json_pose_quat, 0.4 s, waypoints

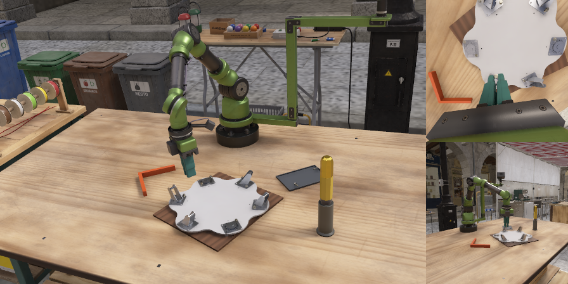R 453 21 118, -5 4 -100, 66 75 0, 9. Camera 1437 589 783, -80 -39 -45, -39 92 -10
{"arm": {"position": [0.453, 0.021, 0.118], "rotation": [0.031, -0.351, -0.936, -0.012], "gripper": 0.009}}

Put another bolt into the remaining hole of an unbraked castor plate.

{"arm": {"position": [0.504, -0.039, 0.087], "rotation": [0.142, -0.336, -0.930, -0.049], "gripper": 0.008}}
